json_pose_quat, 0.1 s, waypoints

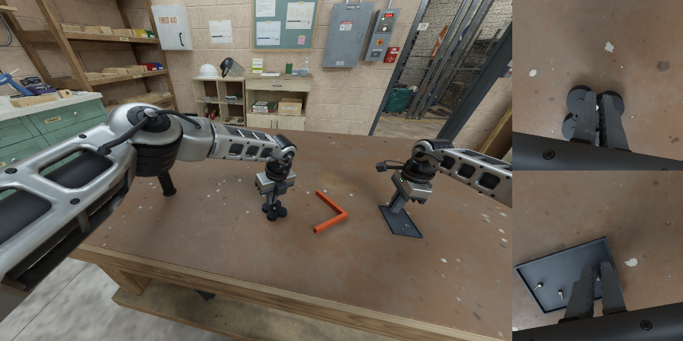R 553 -417 24, 0 0 -100, 98 -20 0, 10. L 545 -13 35, 13 7 -99, 46 -89 0, 6. Base. Camera 128 7 445, 82 6 -57, 8 -100 0
{"right": {"position": [0.553, -0.417, 0.024], "rotation": [0.003, -0.775, -0.632, 0.000], "gripper": 0.010}, "left": {"position": [0.545, -0.013, 0.035], "rotation": [0.018, -0.968, -0.238, -0.073], "gripper": 0.006}, "base": [0.000, 0.000, 0.000]}

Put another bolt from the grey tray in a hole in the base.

{"right": {"position": [0.553, -0.417, 0.012], "rotation": [-0.001, -0.772, -0.636, 0.003]}, "left": {"position": [0.544, -0.012, 0.036], "rotation": [0.015, -0.969, -0.238, -0.066], "gripper": 0.000}}
